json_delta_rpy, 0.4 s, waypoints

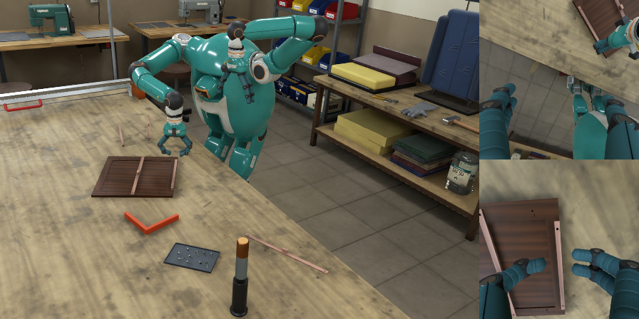R 463 101 67, 1 0 -100, -64 77 0, 34, tips 0 -26 129, 12 25 131, -12 25 130. L 330 290 340, 0 0 -100, 0 -100 0, 126, tips 0 75 145, 12 -74 147, -12 -74 147. Base. Camera 1582 1236 890, -72 -52 -47, -61 79 5

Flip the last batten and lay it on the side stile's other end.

{"right": {"position": {"x": -0.3, "y": 0.0, "z": 0.7}, "rotation": {"roll": 0.0, "pitch": 0.1, "yaw": 0.0}, "grip": 0.28, "thumb": {"thumb_x": 0.0, "thumb_y": -0.8, "thumb_z": 0.1}, "index": {"index_x": 0.0, "index_y": 0.8, "index_z": -0.1}, "middle": {"middle_x": 0.0, "middle_y": 1.0, "middle_z": -0.1}}, "left": {"position": {"x": 0.1, "y": 0.0, "z": -0.1}}, "base": {"forward": 8.2, "left": 2.4, "turn_left": 0.0}}
